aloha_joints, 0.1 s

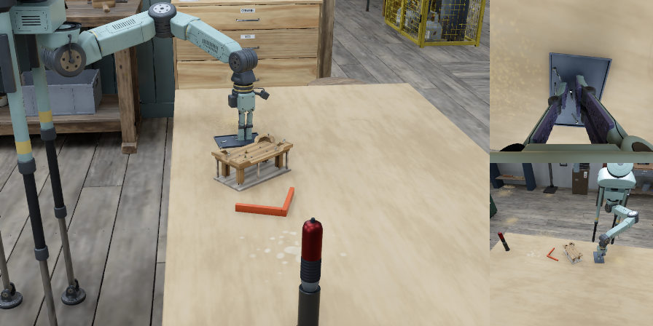R joints -36 104 105 88 75 76 -65, 790 -60 20, 0 0 -100, 28 -96 0, 13. Torso joints 612. Base. Camera 704 -1945 760, 4 91 -41, 100 -5 0
[-0.628, 1.812, 1.838, 1.537, 1.315, 1.320, -1.132, 0.11, 0.612, 0.000, 0.000, 0.000]

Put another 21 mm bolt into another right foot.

[-0.628, 1.807, 1.842, 1.537, 1.318, 1.316, -1.131, 0.11, 0.612, 0.000, 0.000, 0.000]
